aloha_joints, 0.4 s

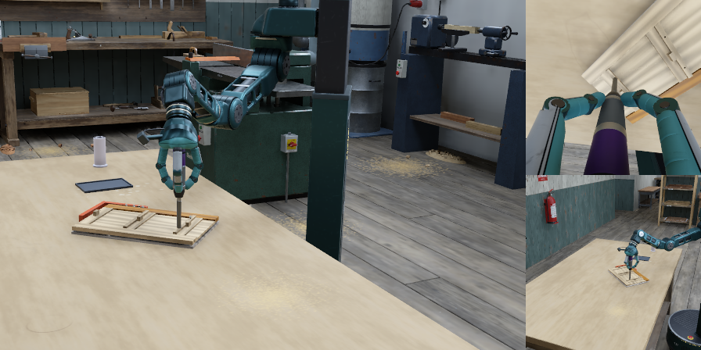R joints -76 66 54 18 -81 158, 198 631 133, -2 4 -100, 20 -98 -5, 23, tips 0 -21 151, 17 10 150, -17 10 150. Torso joints 488. Base. Camera -239 2198 593, 14 -96 -26, -99 -16 3
[-1.326, 1.158, 0.939, 0.315, -1.417, 2.758, 0.15, 0.000, -0.021, 0.151, 0.017, 0.010, 0.150, -0.017, 0.010, 0.150, 0.488, 0.000, 0.000, 0.000]

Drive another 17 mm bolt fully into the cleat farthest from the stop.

[-1.325, 1.152, 0.919, 0.319, -1.402, 2.755, 0.05, 0.002, 0.002, 0.138, -0.005, -0.014, 0.131, -0.001, -0.003, 0.140, 0.488, 0.000, 0.000, 0.000]
